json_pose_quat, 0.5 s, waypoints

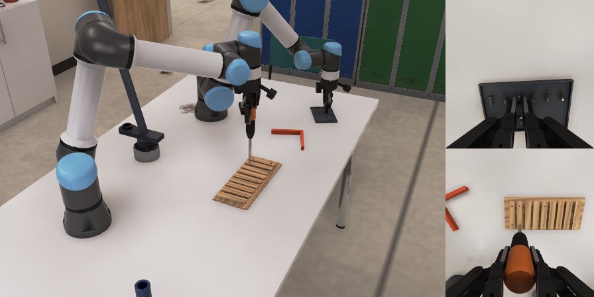R 392 105 217, 2 1 -100, -2 -100 -1, 33. L 525 642 29, 0 0 -100, 42 -91 0, 8. Camera 1014 -1300 1013, -40 76 -52, 89 45 -2
{"right": {"position": [0.392, 0.105, 0.217], "rotation": [0.005, -1.000, 0.008, -0.008], "gripper": 0.033}, "left": {"position": [0.525, 0.642, 0.029], "rotation": [0.001, 0.977, 0.214, -0.002], "gripper": 0.008}}

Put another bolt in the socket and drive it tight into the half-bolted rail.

{"right": {"rotation": [0.005, -1.000, 0.008, -0.009], "gripper": 0.015}, "left": {"position": [0.527, 0.643, 0.028], "gripper": 0.009}}
